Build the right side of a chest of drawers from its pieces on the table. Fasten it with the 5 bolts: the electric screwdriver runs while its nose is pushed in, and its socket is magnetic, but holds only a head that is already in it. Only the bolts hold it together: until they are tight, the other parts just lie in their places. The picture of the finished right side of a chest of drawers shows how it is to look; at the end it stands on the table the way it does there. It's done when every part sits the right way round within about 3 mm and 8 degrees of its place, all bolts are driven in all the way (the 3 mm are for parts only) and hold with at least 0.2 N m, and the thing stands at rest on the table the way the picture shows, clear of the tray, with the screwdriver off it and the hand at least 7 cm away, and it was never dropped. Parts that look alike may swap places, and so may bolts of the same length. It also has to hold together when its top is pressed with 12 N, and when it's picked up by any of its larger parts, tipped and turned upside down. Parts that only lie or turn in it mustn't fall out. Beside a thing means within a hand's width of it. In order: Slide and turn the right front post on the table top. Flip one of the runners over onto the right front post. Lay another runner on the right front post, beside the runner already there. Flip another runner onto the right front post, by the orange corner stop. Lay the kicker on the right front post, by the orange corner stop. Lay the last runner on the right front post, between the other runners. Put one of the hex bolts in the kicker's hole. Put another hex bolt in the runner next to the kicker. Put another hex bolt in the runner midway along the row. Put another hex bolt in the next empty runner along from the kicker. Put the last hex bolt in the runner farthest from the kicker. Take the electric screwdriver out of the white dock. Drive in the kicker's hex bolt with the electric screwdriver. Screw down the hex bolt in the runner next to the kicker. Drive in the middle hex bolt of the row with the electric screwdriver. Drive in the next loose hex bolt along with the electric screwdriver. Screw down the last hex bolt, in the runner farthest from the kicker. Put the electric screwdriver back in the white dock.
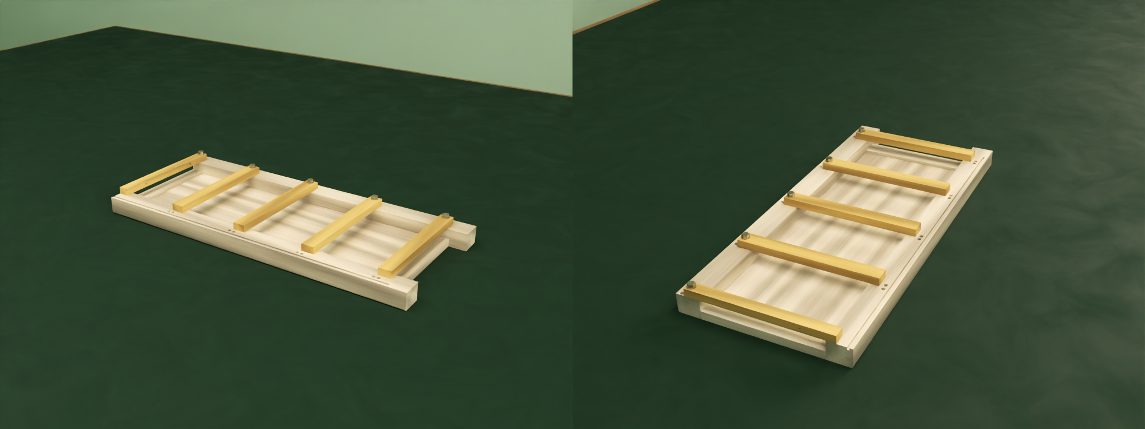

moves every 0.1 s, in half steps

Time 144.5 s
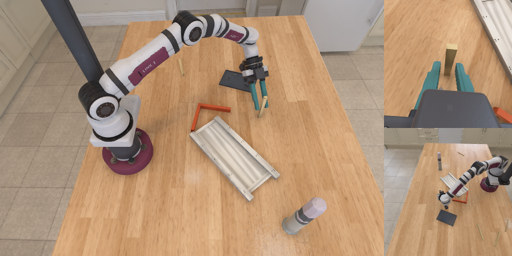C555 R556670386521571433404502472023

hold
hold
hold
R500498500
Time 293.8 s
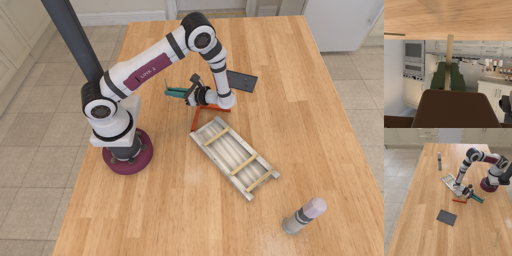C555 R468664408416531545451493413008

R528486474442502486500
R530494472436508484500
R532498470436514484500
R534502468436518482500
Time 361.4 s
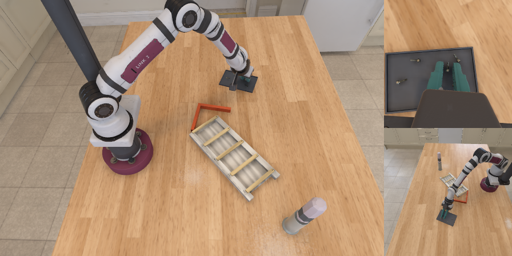C555 R549681436528584547584502446015

hold
hold
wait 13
R500498500
R500480498
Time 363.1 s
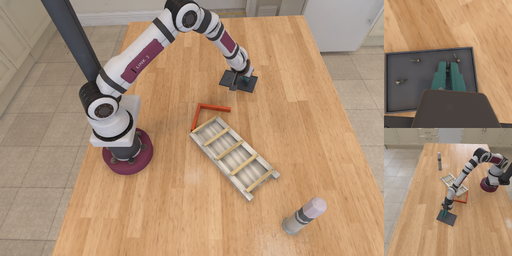C555 R549681436528584547584502446006

R496462494500498502500
R482456476498490510500
R468460456496482518500
R460470440490478526500
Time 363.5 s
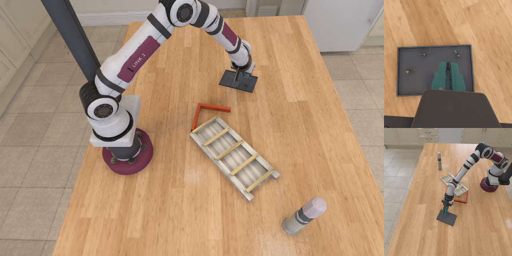C555 R546672431521586547587506451006

R454482430482476530500
R452488424474476530500
R452490422468478528500
R452490426462480524500
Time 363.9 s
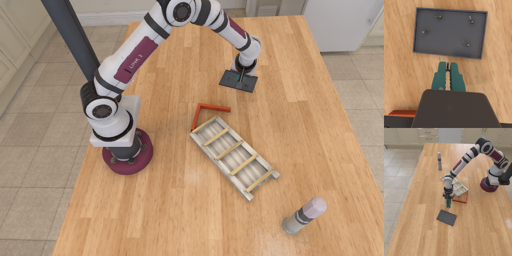C555 R536669417496594535592517464006

R454494428458482522500
R456496432452484520500
R456498434448484518500
R456498438446484514500
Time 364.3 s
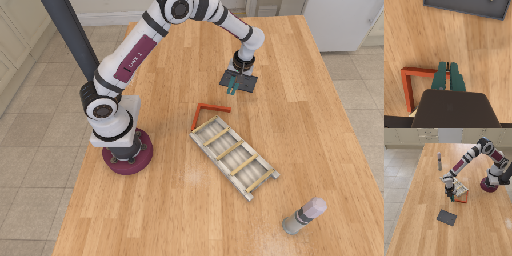C555 R527667403481598503593519469006

R458500442444484510500
R462500448440484508500
R464502452438484504500
R468506458438482500500
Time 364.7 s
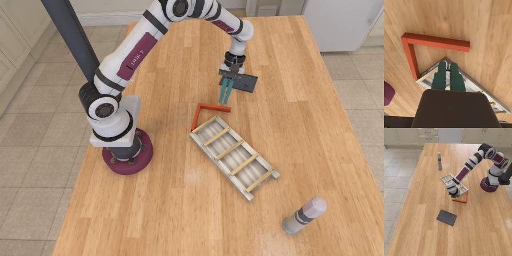C555 R519667392478590462596512473006

R472508464440482498500
R478510474446484496500
R484514482458486494500
R490520488476492496500
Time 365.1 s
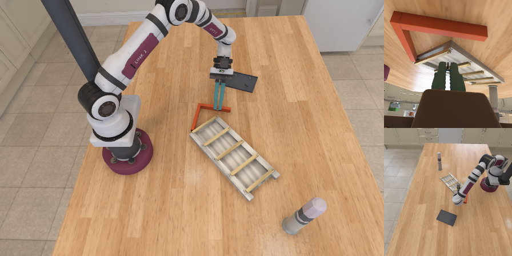C555 R514669387487570430598501482006

R494522492
hold
hold
R500500500
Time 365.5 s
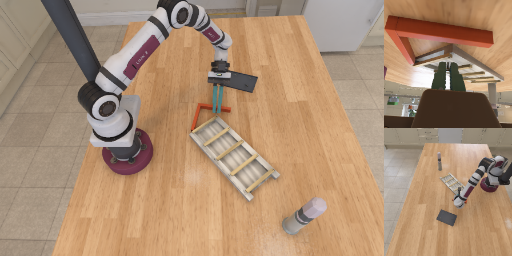C555 R514672386488567427599500483006

hold
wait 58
R500504498
R502506498
R502508498
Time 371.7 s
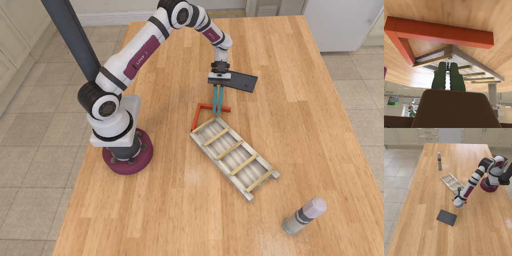C555 R514673385487567427599500483006

R502508500
hold
R500502500
hold
hold
